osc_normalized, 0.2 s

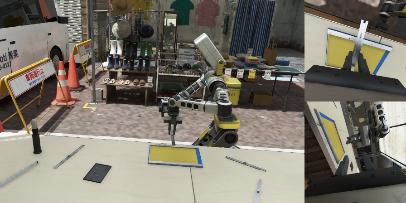R 387 211 911, -12 99 0, 1 0 100, 40. L 343 413 878, 0 -1 -100, -100 -9 0, 18. Base. Camera 381 1866 1608, 6 -94 -34, -100 -8 5

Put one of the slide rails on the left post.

[0.000, 0.000, 0.000, 0.000, 0.000, 0.000, 0.27, -0.136, 0.114, -0.173, 0.011, 0.002, -0.051, 0.84, 0.000, 0.000, 0.000]
